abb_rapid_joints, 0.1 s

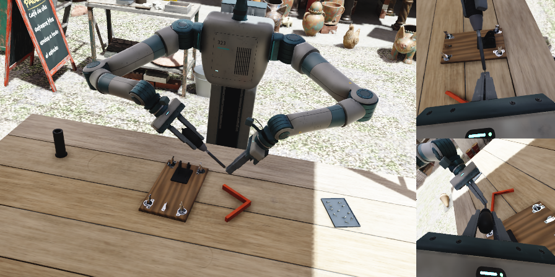R joints 68 44 -66 105 -74 60 7, 595 -54 196, 0 78 -63, 71 -45 -55, 33. L joints 81 43 -91 104 101 -55 144, 595 79 100, 0 -57 -82, -100 0 0, 2. Torso joints 652. Base. Camera 1760 149 982, -83 -12 -54, -19 98 8
T_ROB_R: MoveAbsJ [68.3,43.5,-65.8,105.2,-73.9,59.9,6.8], vmax, fine, tool0;
T_ROB_R: g_MoveTo 32.8;
T_ROB_L: MoveAbsJ [80.8,42.6,-91.1,103.8,100.8,-54.5,144.4], vmax, fine, tool0;
T_ROB_L: g_MoveTo 1.6;
Set_torso [651.5];
Set_base [0.0,0.0,0.0];

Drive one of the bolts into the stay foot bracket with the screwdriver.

T_ROB_R: MoveAbsJ [68.6,43.1,-66.1,105.4,-74.4,59.8,7.6], vmax, fine, tool0;
T_ROB_R: g_MoveTo 22.7;
T_ROB_L: MoveAbsJ [80.8,42.6,-91.0,103.8,101.0,-54.4,144.2], vmax, fine, tool0;
T_ROB_L: g_MoveTo 0.0;
Set_base [0.2,-0.1,0.0];
